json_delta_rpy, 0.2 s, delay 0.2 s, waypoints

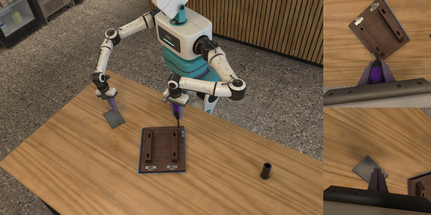R 545 -94 61, -11 18 -98, -53 82 21, 2. L 342 301 189, 0 0 -100, 38 -93 0, 31. Base. Camera 974 1223 1479, -34 -59 -74, -80 59 -10

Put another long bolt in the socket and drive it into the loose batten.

{"right": {"position": {"x": -37.5, "y": -12.2, "z": 13.7}, "rotation": {"roll": 8.5, "pitch": 17.2, "yaw": -19.0}}, "left": {"position": {"x": 9.1, "y": -92.2, "z": 26.0}, "rotation": {"roll": -0.1, "pitch": 0.0, "yaw": -0.2}, "grip": 0.18}, "base": {"forward": 0.1, "left": 0.1, "turn_left": 0.1}}
